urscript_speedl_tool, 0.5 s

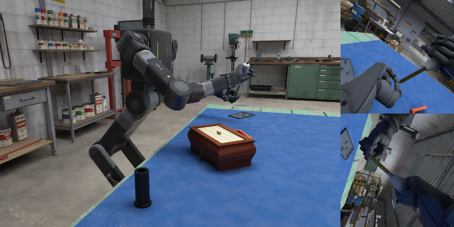R 423 133 1326, 96 9 28, -24 -30 92, 0, tips 18 65 116, 21 79 126, 4 43 122, -12 60 120, -28 86 110. L 353 258 1385, 19 31 -93, -98 0 -21, 0, tips 18 -41 105, 19 -54 107, 7 -45 63, -11 -43 56, -22 -42 51. Base. Camera 401, 0 24 97, 100 1 0

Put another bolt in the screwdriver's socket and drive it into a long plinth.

speedl(in_tool([0.000, 0.000, 0.000, 0.00, 0.00, 0.00]), a=5) # right
rq_move(255) # right
set_thumb([0.000, 0.000, 0.000]) # right
set_index([0.000, 0.000, 0.000]) # right
set_middle([0.000, 0.000, 0.000]) # right
set_ring([0.000, 0.000, 0.000]) # right
set_little([0.000, 0.000, 0.000]) # right
speedl(in_tool([-0.001, -0.004, 0.005, 0.00, 0.00, 0.00]), a=5) # left
rq_move(255) # left
set_thumb([0.000, 0.000, 0.000]) # left
set_index([0.000, 0.000, 0.000]) # left
set_middle([0.000, 0.000, 0.000]) # left
set_ring([0.000, 0.000, 0.000]) # left
set_little([0.000, 0.000, 0.000]) # left
set_base([0.000, 0.000, 0.000])
